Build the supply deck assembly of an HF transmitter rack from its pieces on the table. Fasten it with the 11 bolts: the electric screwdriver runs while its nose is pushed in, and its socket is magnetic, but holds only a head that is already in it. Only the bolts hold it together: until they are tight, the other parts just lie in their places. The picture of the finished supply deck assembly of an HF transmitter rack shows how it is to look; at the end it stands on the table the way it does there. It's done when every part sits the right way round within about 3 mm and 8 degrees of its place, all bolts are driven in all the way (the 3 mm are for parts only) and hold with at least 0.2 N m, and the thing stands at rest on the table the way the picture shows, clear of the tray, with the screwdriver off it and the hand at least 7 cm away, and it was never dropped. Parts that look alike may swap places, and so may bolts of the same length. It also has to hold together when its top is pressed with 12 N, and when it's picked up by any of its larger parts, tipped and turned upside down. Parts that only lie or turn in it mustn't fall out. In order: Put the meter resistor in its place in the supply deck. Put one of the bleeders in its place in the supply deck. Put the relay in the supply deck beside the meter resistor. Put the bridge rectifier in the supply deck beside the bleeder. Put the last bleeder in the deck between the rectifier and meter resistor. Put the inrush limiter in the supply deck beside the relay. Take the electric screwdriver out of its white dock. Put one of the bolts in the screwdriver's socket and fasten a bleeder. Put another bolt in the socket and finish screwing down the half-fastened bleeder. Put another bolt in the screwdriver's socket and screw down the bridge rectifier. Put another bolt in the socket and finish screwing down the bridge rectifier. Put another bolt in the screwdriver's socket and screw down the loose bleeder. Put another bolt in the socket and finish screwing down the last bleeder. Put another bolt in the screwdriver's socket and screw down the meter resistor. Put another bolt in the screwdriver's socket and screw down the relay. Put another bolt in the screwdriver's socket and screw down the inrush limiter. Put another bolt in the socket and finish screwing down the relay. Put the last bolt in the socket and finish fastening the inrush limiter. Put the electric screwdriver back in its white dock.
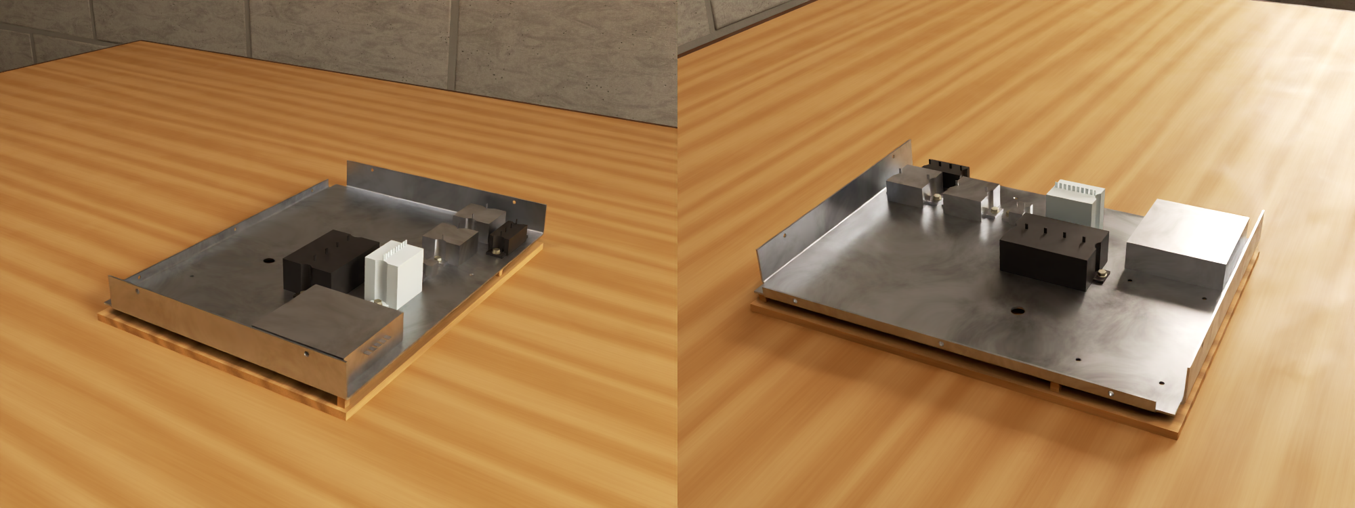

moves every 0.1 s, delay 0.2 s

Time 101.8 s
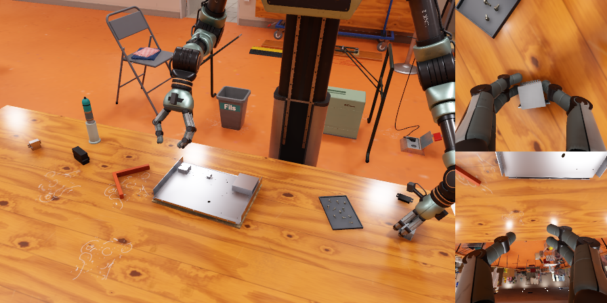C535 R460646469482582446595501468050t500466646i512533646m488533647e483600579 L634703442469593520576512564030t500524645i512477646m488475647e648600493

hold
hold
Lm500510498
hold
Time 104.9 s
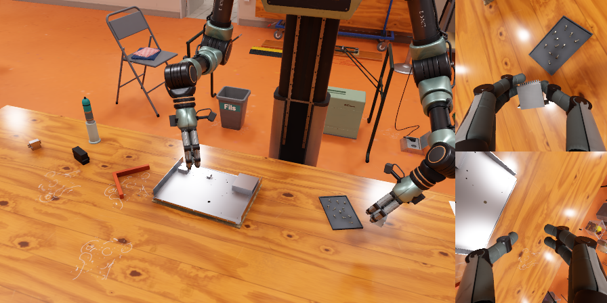C535 R477652452516587454506453412042t500470646i512529646m488529647e490608554 L600681434448585511564531571026t500522645i512483645m488475647e644603500

R514505485507522476500 L455493490499497509500
R515505485508522476500 L455493490499498508500
R515505486509522476500 L457494491499498508500
R515505486510521476500 L457494491499498508500
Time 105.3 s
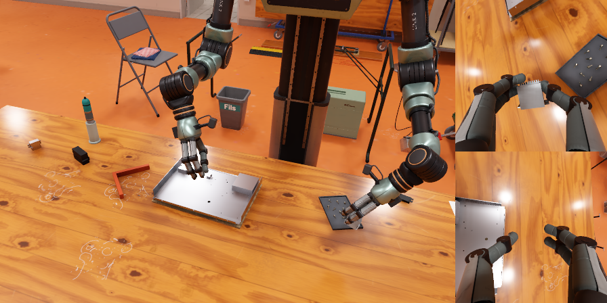C535 R484655444532583455462467414042t500470646i512529646m488529647e490608546 L580678429437577507556539573026t500522645i512483645m488475647e633606498

R515505485510520476500 L457494491499498508500m500512497
R515506484511520476500 L456493490499499508500
R515507485512520476500 L456494490498499507500
R515506485512519476500 L456494490499500507500
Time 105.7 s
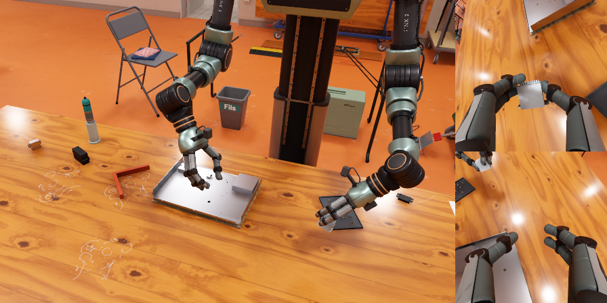C535 R491658438546576454430499428042t500470646i512529646m488529647e490607538 L561676425428570504549546574026t500522645i512483645m488475647e621607494

R516506484513519475500 L455494490499500507500
R516506484514518475500 L456493489499500507500
R516506485515517476500 L457493491499500507500
R516506485515515476500 L458492491499500507500
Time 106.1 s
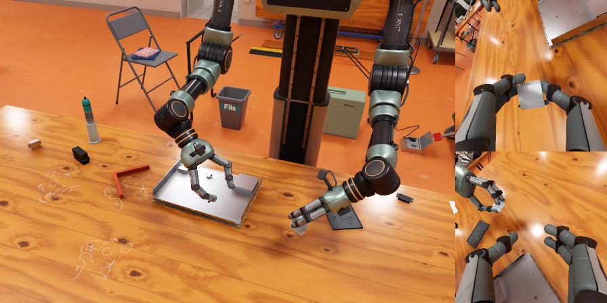C535 R497660430559566453420539454042t500470646i512529646m488529647e490606530 L542674420421562503544552573026t500522645i512483645m488476647e609605487

R518507484514514477500 L461493492499501506500
R518508485511511482500 L468495493499501505500
R518509488507506491500 L476496495500500504500
R514507492502502497500 L485497498500500502500
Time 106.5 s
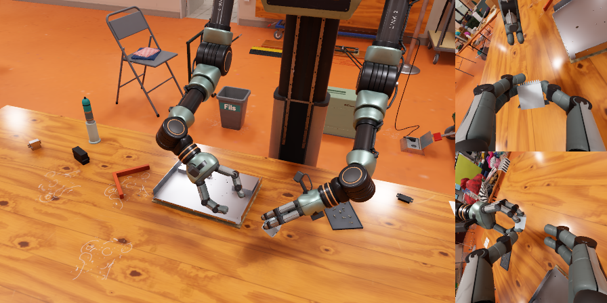C535 R505664423570553452433572482042t500470646i512529646m488529647e490603520 L524671416416554503539557572026t500522645i512483645m488476647e598600478

R508503497500501500500 L494497500
Lt500494499
hold
hold
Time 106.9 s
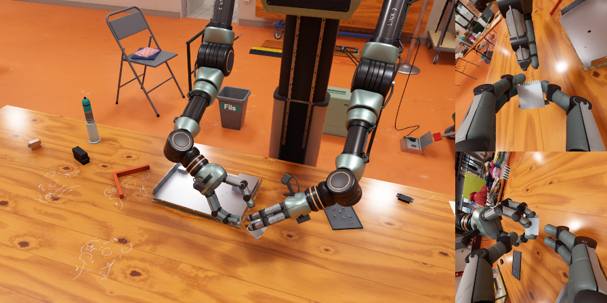C535 R509666420570552451436576488043t500470646i512529646m488529647e492602517 L518671414414552504538558572026t500522645i512483645m488476647e596598475

Lt500493498
hold
hold
R501499501
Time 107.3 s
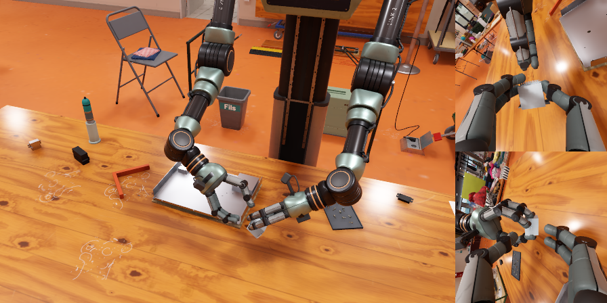C535 R509666420570552451436575487043t500470646i512529646m488529647e492602517 L518670415414552504538558572026t500523646i512483645m488476647e596598475

hold
hold
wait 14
R504501497502500500500
R509505492504500500500
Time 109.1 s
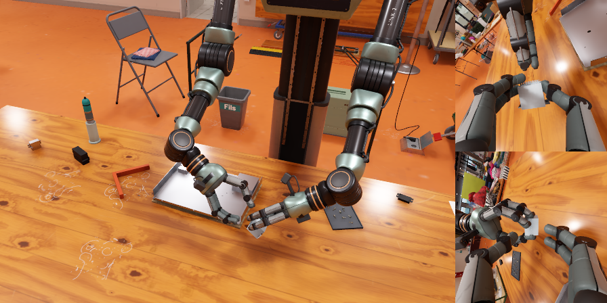C535 R509666420570552451436575487043t500470646i512529646m488529647e492602517 L518670415414552503538558572026t500523646i512483645m488476647e596598475

R513507489504500500500
R514508491
R512507493501501501500
R509505496
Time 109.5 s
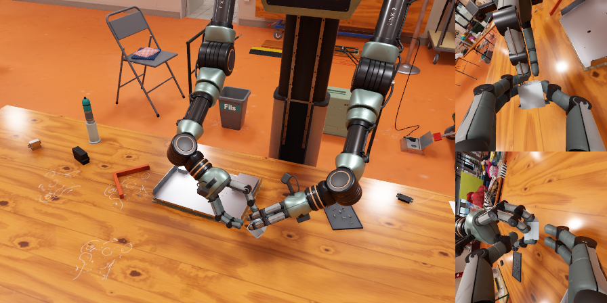C535 R512669417570554453436576491043t500470646i512529646m488529647e492599511 L518670415415552503538558572026t500523646i512483645m488476647e596598475

R505502498
hold
hold
hold
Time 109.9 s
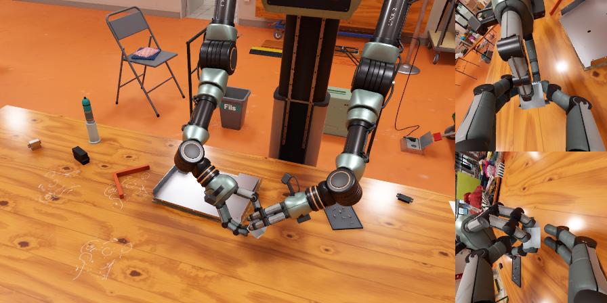C535 R516672414570554453435576492043t500470646i512529646m488529647e493597507 L518670415414552503538558572026t500523646i512483645m488476647e596598475

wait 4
R500499502t500507500i500494500m500493500
Rt500513500i500488500m500488500
Rt500513500i500488500m500488500
Rt500505500
